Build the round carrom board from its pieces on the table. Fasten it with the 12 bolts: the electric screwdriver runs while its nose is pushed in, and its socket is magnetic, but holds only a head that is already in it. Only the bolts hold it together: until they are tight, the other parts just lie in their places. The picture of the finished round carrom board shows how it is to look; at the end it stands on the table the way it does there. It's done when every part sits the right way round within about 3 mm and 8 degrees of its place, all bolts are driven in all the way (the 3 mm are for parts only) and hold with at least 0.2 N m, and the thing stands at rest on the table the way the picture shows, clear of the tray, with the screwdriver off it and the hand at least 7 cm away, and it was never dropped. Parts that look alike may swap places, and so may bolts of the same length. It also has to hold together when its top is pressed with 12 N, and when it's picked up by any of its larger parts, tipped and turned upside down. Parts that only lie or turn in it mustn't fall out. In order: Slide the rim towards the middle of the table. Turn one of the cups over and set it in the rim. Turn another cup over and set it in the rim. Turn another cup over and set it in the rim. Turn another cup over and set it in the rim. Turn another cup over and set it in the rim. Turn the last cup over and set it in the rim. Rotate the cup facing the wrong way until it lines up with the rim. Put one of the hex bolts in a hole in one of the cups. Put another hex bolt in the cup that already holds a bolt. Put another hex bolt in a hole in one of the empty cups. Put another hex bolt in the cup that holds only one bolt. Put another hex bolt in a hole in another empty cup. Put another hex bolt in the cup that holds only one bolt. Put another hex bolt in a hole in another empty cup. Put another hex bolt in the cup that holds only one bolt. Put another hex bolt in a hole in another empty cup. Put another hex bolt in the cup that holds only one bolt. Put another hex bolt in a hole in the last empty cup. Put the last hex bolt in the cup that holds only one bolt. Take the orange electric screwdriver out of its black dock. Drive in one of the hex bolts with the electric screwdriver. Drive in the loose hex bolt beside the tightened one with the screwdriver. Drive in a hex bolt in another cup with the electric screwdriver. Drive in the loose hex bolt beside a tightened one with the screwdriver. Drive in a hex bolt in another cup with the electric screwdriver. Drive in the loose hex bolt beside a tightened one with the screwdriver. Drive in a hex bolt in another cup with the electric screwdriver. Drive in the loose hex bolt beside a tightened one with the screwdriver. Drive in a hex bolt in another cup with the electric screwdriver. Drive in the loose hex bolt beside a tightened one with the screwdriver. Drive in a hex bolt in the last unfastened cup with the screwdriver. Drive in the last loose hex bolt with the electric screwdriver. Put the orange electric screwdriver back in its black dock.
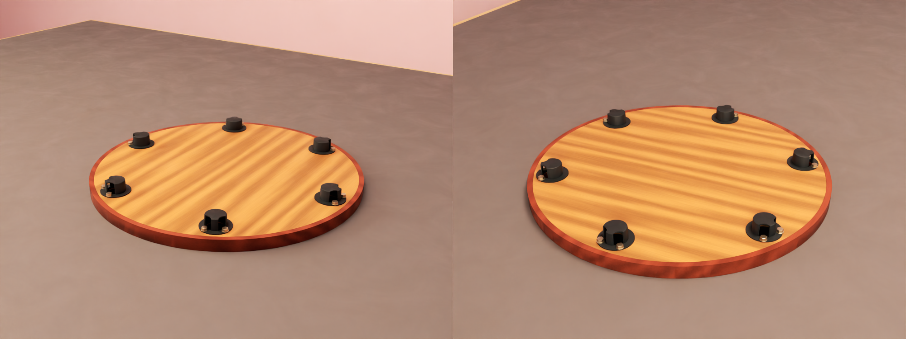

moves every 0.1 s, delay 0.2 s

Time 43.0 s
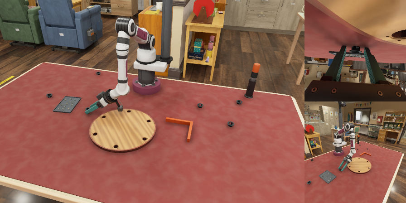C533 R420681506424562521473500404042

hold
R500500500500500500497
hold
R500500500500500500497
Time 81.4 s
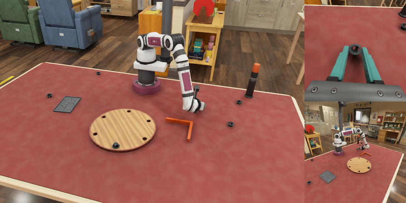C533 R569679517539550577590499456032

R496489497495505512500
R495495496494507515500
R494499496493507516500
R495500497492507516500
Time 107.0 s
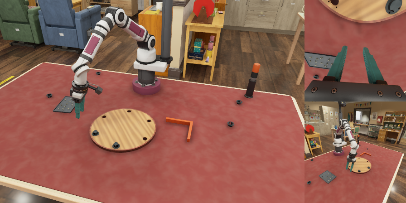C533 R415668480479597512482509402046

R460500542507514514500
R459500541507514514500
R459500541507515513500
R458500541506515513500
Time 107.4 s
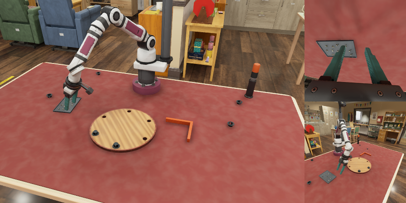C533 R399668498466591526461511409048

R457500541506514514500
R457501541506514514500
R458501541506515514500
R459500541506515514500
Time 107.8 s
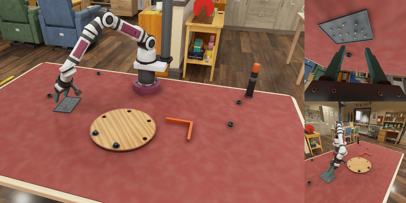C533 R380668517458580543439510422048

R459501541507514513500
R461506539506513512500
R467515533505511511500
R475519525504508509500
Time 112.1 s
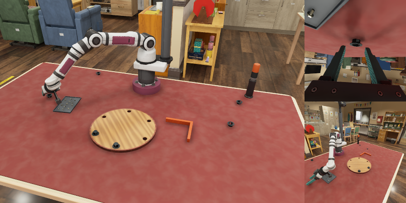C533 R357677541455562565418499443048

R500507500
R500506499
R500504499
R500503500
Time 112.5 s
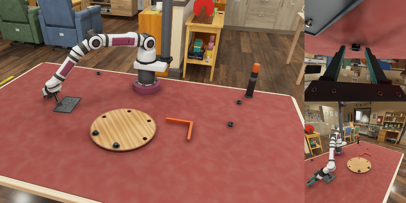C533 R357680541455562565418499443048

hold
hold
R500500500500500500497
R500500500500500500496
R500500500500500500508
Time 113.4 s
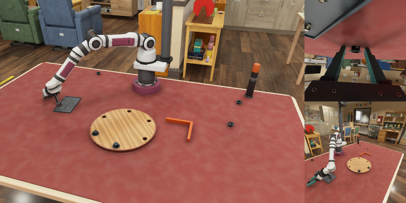C533 R357681541455562565418499443042

hold
R500500500500500500497
hold
R500500500500500500497
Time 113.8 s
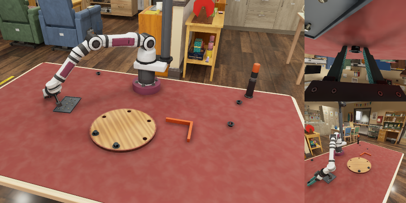C533 R357681541455562565418499443036

hold
R500500500500500500497
hold
hold
hold
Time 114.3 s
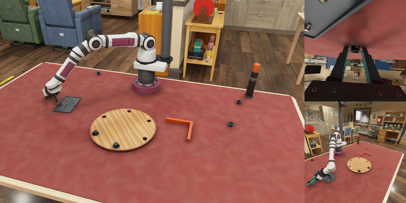C533 R357681541455562565418499443032

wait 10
R500499500
R499496500
R500490499499500499500
R501481497498500499500
R504476494496500497500
R509479487492500495500
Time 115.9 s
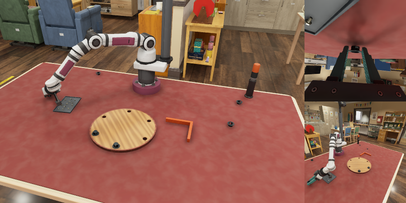C533 R357677541455563564418499443032

R512485481488501492500
R515492477486501490500
R517498476484501489500
R518500475483501489500
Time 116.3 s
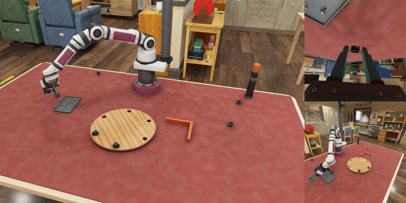C533 R361670534462576553417498444032

R518500474483501489500
R518501474483501489500
R518502474483500488500
R518501475483500488500
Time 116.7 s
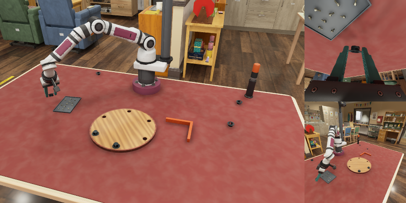C533 R368670524473589537417497445032

R517500475483501489500
R517499475482501489500
R518500474482501488500
R518500474483500488500
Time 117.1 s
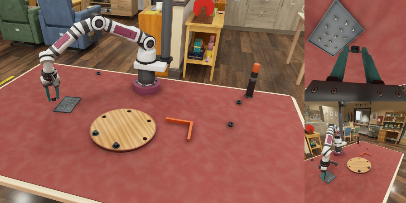C533 R376671512489599511416496446032

R518499473483500489500
R518500474482501489500
R518500474482501488500
R518500474483500488500
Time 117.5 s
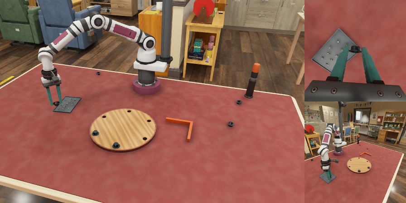C533 R383671501504599487415496448032

R518500474483500489500
R517501475482501489500
R516501475482501489500
R516501474482501489500
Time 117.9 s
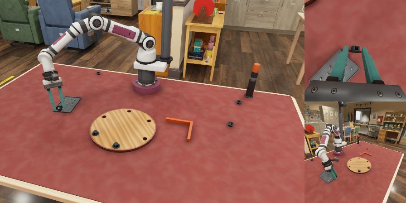C533 R390671491518592464414497449032

R517501474482500488500
R517501474483500488500
R517500474483501489500
R517500474482501489500
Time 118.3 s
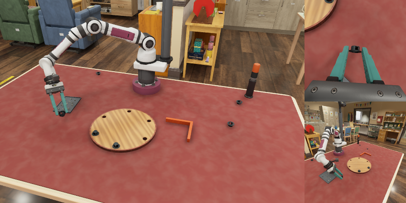C533 R397672480531577444413498450032

R517501475482501489500
R517503476484501490500
R515506479486501491500
R511513485489500493500
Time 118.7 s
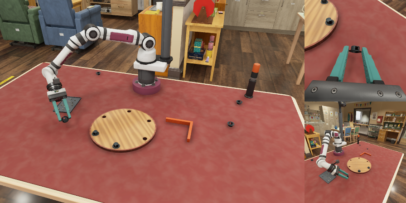C533 R404672469539556427412499452032

R507517491493500496500
R503516496
R501512499
R499508501
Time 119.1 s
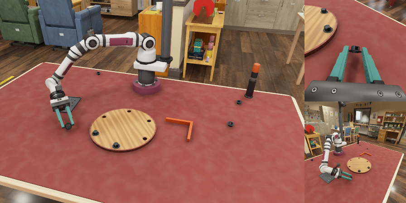C533 R407678464543546422412499452032

R498505503
R498503504
R498503503
R498504503
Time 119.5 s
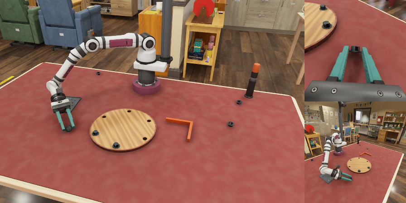C533 R406680465543546422412499452032

R498504503
R498503503
R499503502
hold
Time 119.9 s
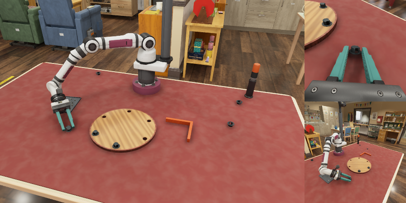C533 R406681466542546422412499452032

R500501500500500500514
R500500500
hold
hold
hold
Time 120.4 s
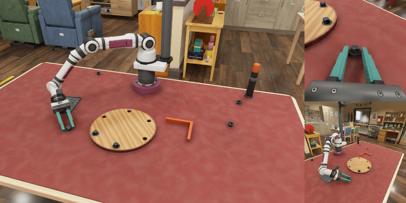C533 R405682467542546422412499452032

hold
hold
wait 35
R500499500502501501500
R500498500505501502500
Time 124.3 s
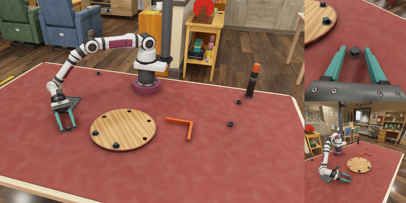C533 R405682467542546422412499452046

R500497500510502504500
R500498501514503506500
R500499501517504507500
R500500501517504507500
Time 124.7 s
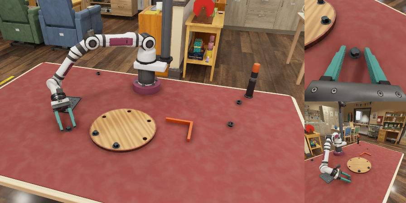C533 R405681467537557427411501455046

R500499500517504508500
R500500501517504508500
R500500501517504507500
R499501501517504507500
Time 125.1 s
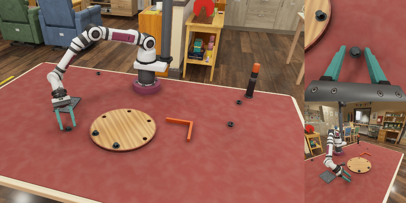C533 R405681467526577442408502461046

R500501500517504507500
R500501500517505508500
R500501501517505508500
R499502500517504508500
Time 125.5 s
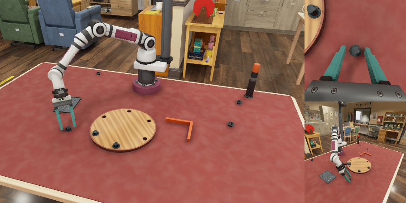C533 R405681468515591461406501467046

R499503500515503506500
R500504500512503505500
R500502500507502503500
hold
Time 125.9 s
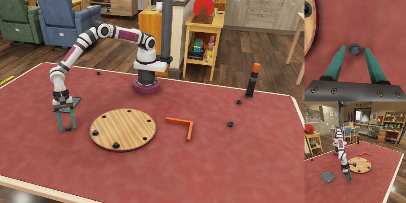C533 R405682468505598481404500472046

hold
R500500500500500500494
hold
hold
R500501500500500500494
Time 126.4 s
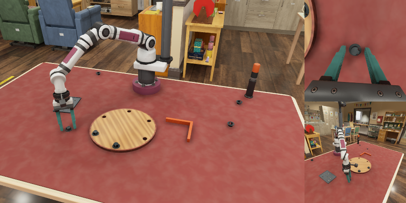C533 R405682468504598483404499472046

hold
R500500500500500500494
hold
R500500501500500500494
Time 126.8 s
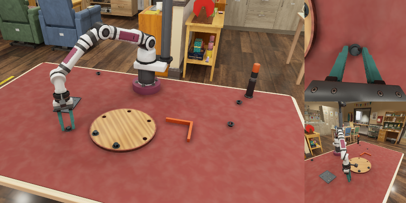C533 R405682468504598483404499472034

hold
R500500500500500500494
hold
hold
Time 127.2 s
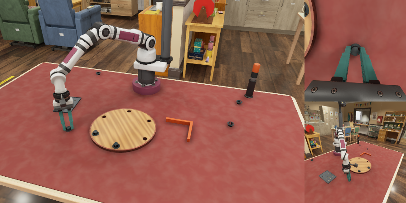C533 R405682468504598483404499472021

hold
R500500500500500500494
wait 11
R500498500
R500495500
R501488501500501500500
R502479502500502500500
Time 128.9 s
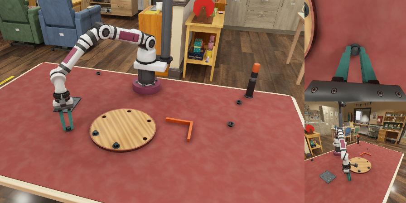C533 R405682468504598483404499472021

R508475505501504500500
R515477509501508500500
R522484513502512500500
R528491516502516499500
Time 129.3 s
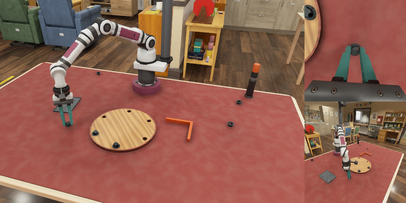C533 R407674469503598483403499477021

R532497518503518499500
R533500520503518499500
R534500520503518499500
R533500520502519499500
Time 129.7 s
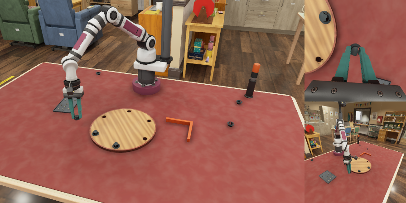C533 R417670475499599484400499496021

R533501520503519499500
R532502520503518499500
R530504519503517499500
R527506517502515499500
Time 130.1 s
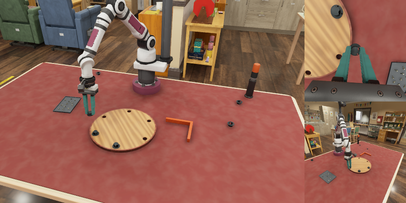C533 R432670484495599488403499526021

R520510512502511499500
R513515507501507499500
R507516503
R503513502
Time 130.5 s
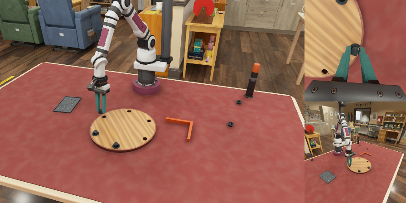C533 R442673490494599491409498542021

R500508501
hold
R500500500
hold
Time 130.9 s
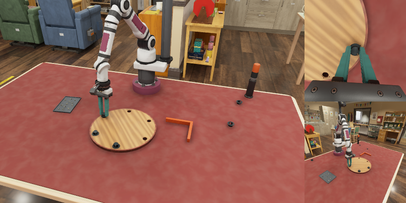C533 R443678490495600492410499545021

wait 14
R500501500
R500502500
R500503499501500500500
hold
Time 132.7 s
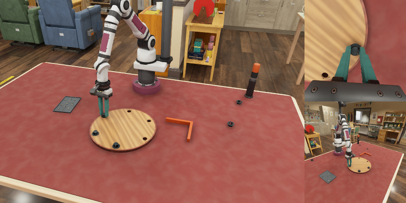C533 R444678490495600492410499544021

R500502500
R499501499
R499501499
R499501499499500501500
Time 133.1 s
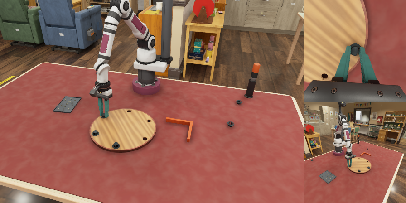C533 R443679490495600493410498544021

R499501499
R500501499498500502500
R500501499496500502500
R500501499496500502500
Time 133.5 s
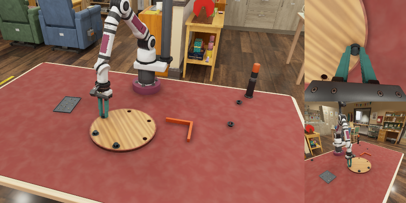C533 R443679490493599491410498544021

R500501500497500501500
hold
hold
hold
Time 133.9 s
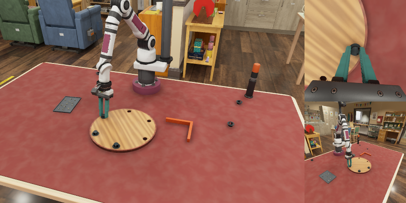C533 R443679490491599486410498544021

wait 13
R501500500500500500514
R501500500500500500512
hold
hold
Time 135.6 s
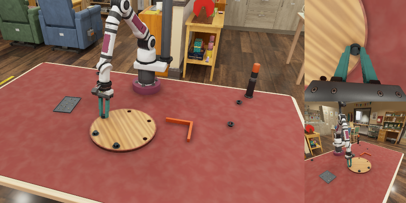C533 R443680490491599487410498544035

hold
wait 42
R500498500
R500495500
R499487502501500500500
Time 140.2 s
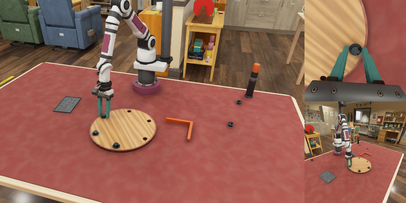C533 R443679490491599487410498544033

R499478507502500500500
R496476518504500498500
R491480532507500496506
R487487543510500495500
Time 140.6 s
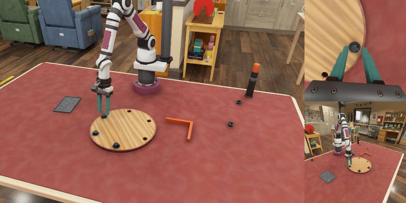C533 R443673492491599488410497544033

R486494551513500495500
R486499555514500494500
R486500556514500494505
R486501556514500494500
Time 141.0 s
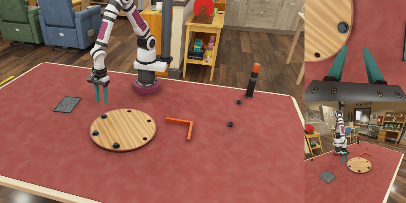C533 R438668510498600502410498544039

R486501557514500494504
R485500558514500494500
R485500558514500495500
R484500557515500495500
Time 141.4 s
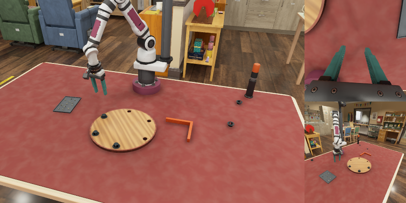C533 R434668530507598516410499544048

R483501556515500495500
R484501556515500494500
R485501556514499494500
R486500557514499495500
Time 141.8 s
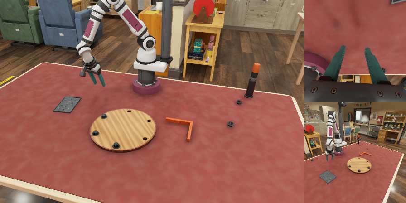C533 R427668557517592535410499544048

R485500556514499495500
R484500556514500495500
R484500556514499495500
R484500556515499495500
